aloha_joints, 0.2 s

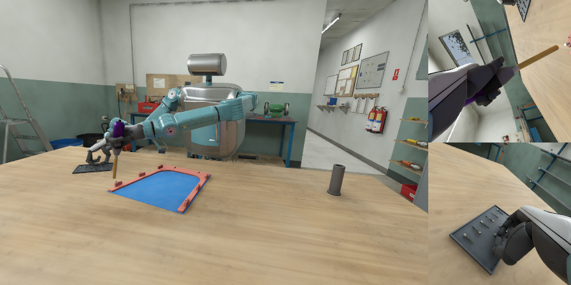R joints 38 34 -19 98 18 -75 60, 622 -317 0, 18 24 -96, 83 -55 2, 0, tips 17 37 106, 19 57 108, 6 43 74. L joints 99 8 -102 52 123 3 -96, 792 -38 173, 92 -10 -37, 2 98 -20, 0, tips 66 -95 79, 21 -30 75, 5 -28 62. Torso joints 192. Base. Camera 1193 523 353, -89 -39 -24, -41 91 4
[1.726, 0.141, -1.774, 0.915, 2.152, 0.050, -1.676, 0.00, 0.066, -0.095, 0.079, 0.021, -0.030, 0.075, 0.005, -0.028, 0.062, 0.669, 0.589, -0.334, 1.717, 0.313, -1.310, 1.048, 0.00, 0.017, 0.037, 0.106, 0.019, 0.057, 0.108, 0.006, 0.043, 0.074, 0.192, 0.000, 0.000, 0.000]

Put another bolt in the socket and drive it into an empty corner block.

[1.731, 0.141, -1.780, 0.915, 2.158, 0.047, -1.672, 0.00, 0.065, -0.095, 0.080, 0.021, -0.030, 0.068, 0.006, -0.032, 0.057, 0.668, 0.589, -0.333, 1.717, 0.314, -1.310, 1.048, 0.00, 0.017, 0.037, 0.107, 0.019, 0.056, 0.108, 0.006, 0.043, 0.074, 0.192, 0.000, 0.000, 0.000]
